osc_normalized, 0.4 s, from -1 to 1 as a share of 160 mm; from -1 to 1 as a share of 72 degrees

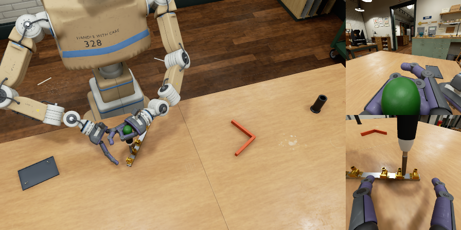R 505 -90 52, 59 66 -47, 74 -67 0, 126, tips 0 -74 146, 0 74 146. L 561 -131 196, 37 -93 0, -93 -37 2, 0, tips 0 2 139, 0 18 63. Base. Camera 1150 -151 1131, -54 24 -81, 40 92 1

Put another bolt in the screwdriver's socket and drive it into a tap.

[0.000, 0.000, 0.000, 0.000, 0.000, 0.000, -1.00, 0.000, 0.000, 0.000, 0.000, 0.000, 0.000, -0.003, 0.003, -0.010, 0.000, 0.000, 0.000, 1.00, 0.000, 0.000, 0.000, 0.000, 0.000, 0.000, 0.000, 0.000, 0.000]
